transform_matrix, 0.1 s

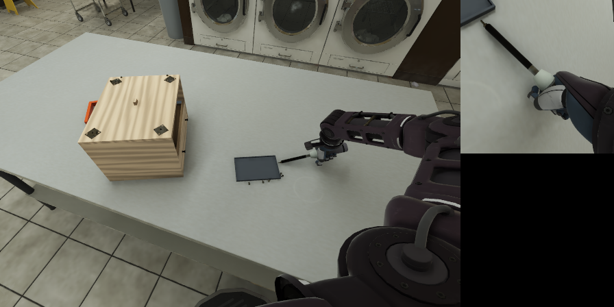R 363 -507 14, -52 -3 -85, 78 -41 -47, 0, tips 30 53 86, 17 30 59, 5 29 59, -8 25 55, -18 24 54. Base. Head -26 51. Camera 119 -37 619, 56 -27 -78, -44 -90 0
matrix: 0.336 0.783 -0.524 0.363 0.911 -0.412 -0.031 -0.507 -0.240 -0.467 -0.851 0.014; gripper: 0.000; thumb: 0.030 0.053 0.086; index: 0.017 0.030 0.059; middle: 0.005 0.029 0.059; ring: -0.008 0.025 0.055; little: -0.018 0.024 0.054
base: 0.000 0.000 0.000
head: -0.450 0.897

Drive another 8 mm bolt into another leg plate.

matrix: 0.336 0.783 -0.523 0.365 0.911 -0.412 -0.032 -0.505 -0.240 -0.465 -0.852 0.015; thumb: 0.028 0.056 0.085; index: 0.017 0.039 0.045; middle: 0.004 0.039 0.051; ring: -0.009 0.035 0.046; little: -0.018 0.033 0.040
head: -0.448 0.897
